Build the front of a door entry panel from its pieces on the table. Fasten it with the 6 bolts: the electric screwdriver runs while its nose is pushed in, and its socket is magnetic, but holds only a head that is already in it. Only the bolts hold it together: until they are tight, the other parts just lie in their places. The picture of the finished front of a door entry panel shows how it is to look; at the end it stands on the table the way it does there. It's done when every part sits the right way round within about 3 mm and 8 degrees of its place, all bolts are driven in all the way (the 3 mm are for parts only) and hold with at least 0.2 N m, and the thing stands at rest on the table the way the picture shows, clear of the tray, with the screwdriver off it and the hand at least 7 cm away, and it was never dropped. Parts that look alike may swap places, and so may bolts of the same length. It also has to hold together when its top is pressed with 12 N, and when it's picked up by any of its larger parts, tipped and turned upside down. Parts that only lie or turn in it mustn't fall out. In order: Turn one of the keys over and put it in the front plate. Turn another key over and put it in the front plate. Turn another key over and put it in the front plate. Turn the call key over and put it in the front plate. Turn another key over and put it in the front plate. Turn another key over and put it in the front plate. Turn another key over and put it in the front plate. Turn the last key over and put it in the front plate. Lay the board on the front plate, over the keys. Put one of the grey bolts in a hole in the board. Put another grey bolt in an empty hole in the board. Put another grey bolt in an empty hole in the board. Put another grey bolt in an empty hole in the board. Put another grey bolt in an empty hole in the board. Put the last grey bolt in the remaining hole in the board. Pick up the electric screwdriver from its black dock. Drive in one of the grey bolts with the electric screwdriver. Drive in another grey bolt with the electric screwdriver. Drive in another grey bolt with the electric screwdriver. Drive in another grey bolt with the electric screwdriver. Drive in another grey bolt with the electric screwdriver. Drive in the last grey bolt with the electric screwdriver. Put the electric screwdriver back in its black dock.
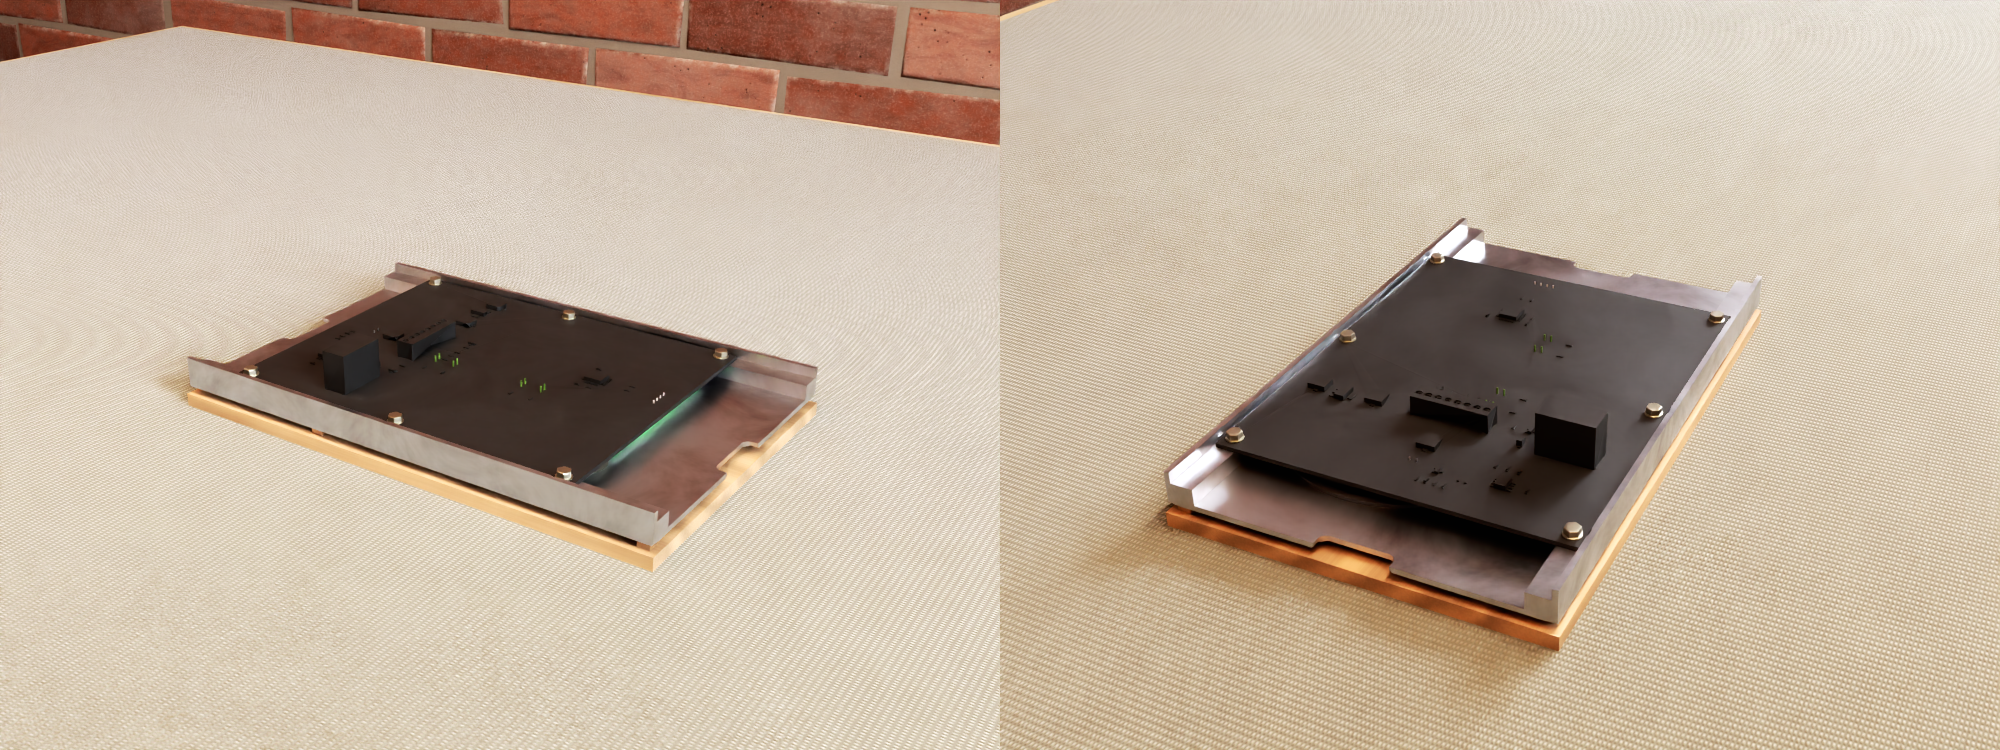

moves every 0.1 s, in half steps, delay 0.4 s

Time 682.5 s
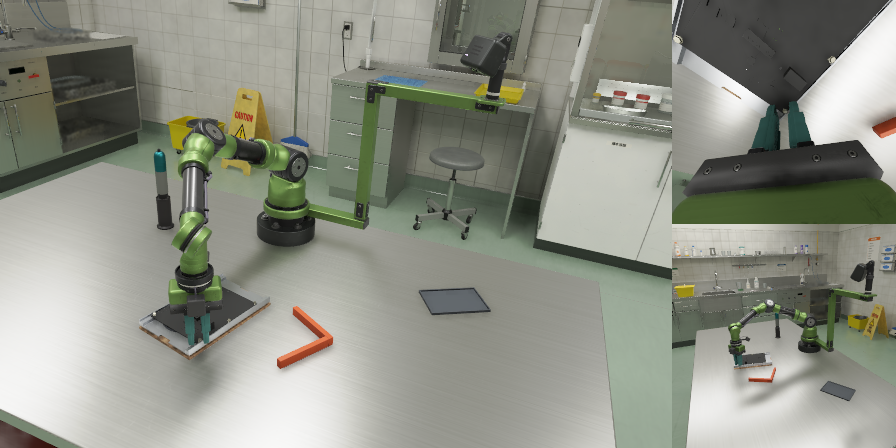C527 R446670452500600500597500526017e435591526

hold
hold
hold
R500502500
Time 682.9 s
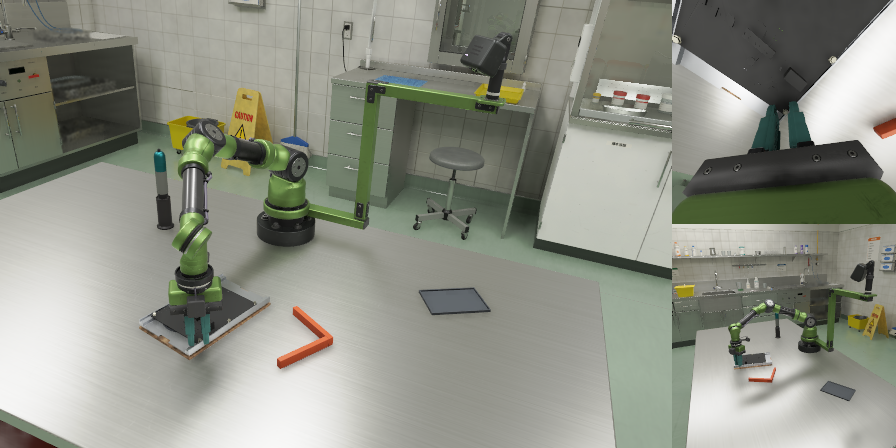C527 R446670452500600500597500526017e435591526

R500500500
R500498500
R500498500500500500494
hold
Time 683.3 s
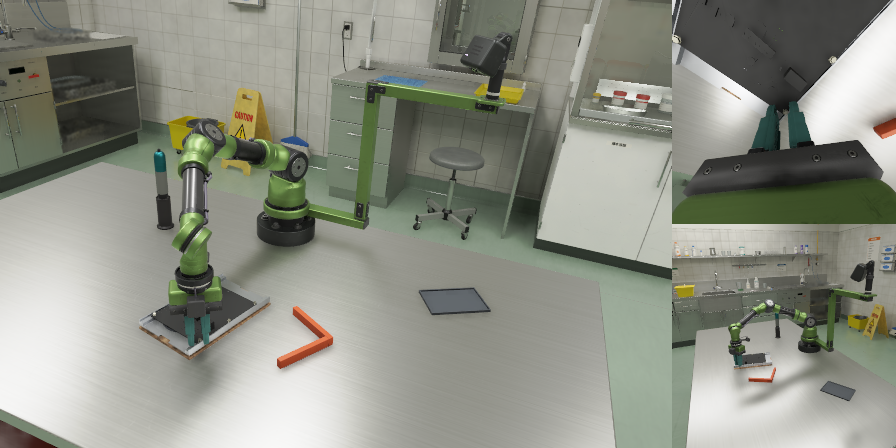C527 R446670452500600500597500526017e435591526

hold
R500498500500500500497
hold
R500500500500500500497
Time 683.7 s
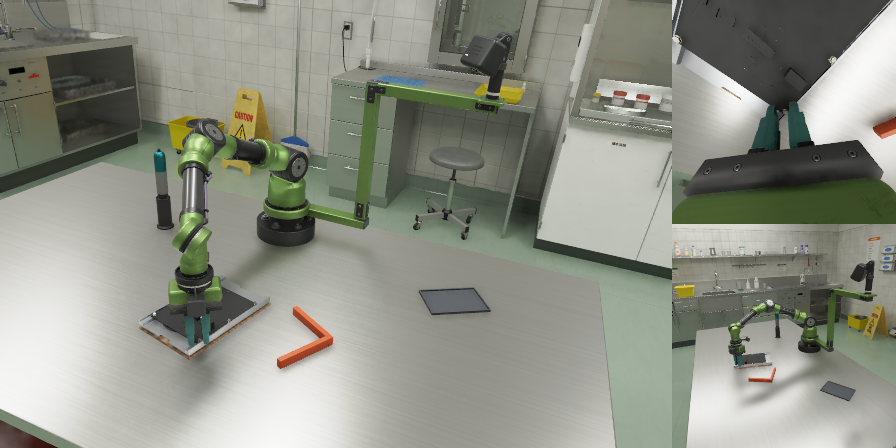C527 R446669452500600500597500526011e435591526

hold
hold
hold
hold
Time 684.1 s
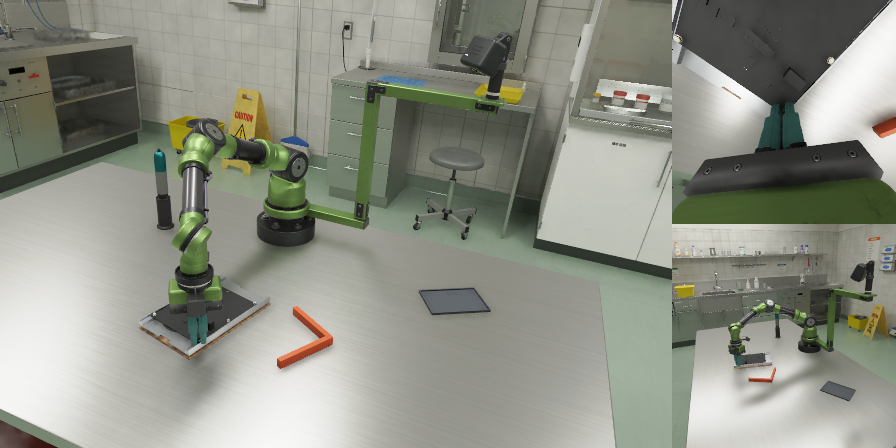C527 R446669452500600500597500526004e435591526

R499502502500500500504
hold
hold
hold
